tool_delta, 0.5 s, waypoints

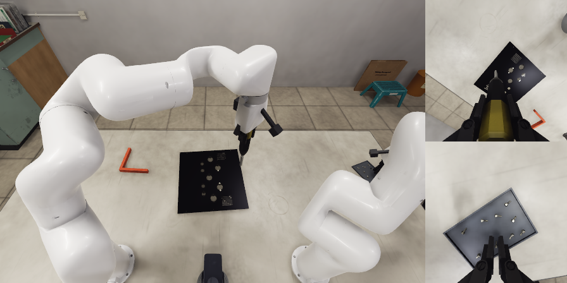R 741 760 503, -14 99 3, 22 0 98, 7. L 114 496 471, 0 100 -1, -71 0 -70, 33. Camera 806, 0 75 66, 100 0 0

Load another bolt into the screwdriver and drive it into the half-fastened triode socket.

R500500512500500500502 L500500499500500500467
